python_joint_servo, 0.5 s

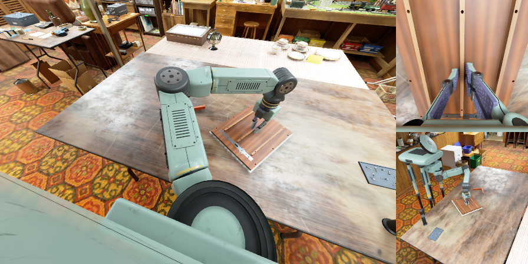R joints -40 100 91 107 80 86 -32, 697 -115 798, 0 0 -100, -56 -83 0, 16. Torso joints 578. Base. Head 19 53. Camera 226 24 1299, 56 19 -80, 32 -95 0
arm.servo_j([-0.699, 1.753, 1.585, 1.864, 1.404, 1.502, -0.558])
arm.gripper.move(0.016)
torso.move(0.578)
base.move(0.000, 0.000, 0.000)
head.move(0.326, 0.932)

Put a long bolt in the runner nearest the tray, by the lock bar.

arm.servo_j([-0.702, 1.794, 1.535, 1.849, 1.351, 1.542, -0.549])
